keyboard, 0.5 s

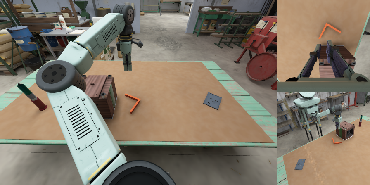R -62 308 548, 0 100 0, -1 0 -100, 18. Base. Head 0 43. Camera 582, 0 68 73, 100 0 0

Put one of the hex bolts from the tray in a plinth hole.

B 36 -99 0.0
